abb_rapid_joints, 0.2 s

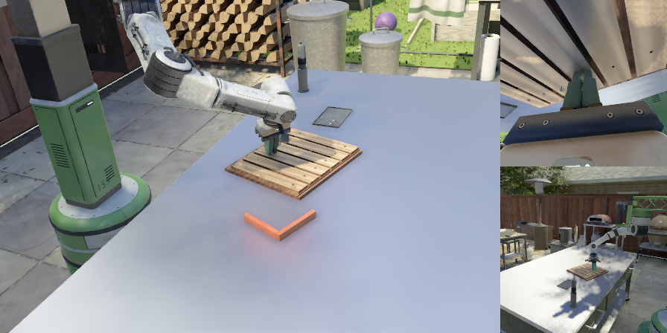R joints 50 82 -120 99 -81 63 79, 687 44 798, -26 22 -94, -58 -81 -3, 6. Torso joints 418. Base. Camera 1344 -1214 1559, -44 75 -50, 89 45 -10
MoveAbsJ [50.3,82.0,-119.9,98.7,-81.3,62.6,78.8], vmax, fine, tool0;
g_MoveTo 6.0;
Set_torso [417.5];
Set_base [0.0,0.0,0.0];

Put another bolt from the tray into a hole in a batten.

MoveAbsJ [50.2,81.9,-120.0,98.6,-81.4,62.6,78.8], vmax, fine, tool0;
g_MoveTo 21.0;
Set_base [0.0,-0.2,0.0];
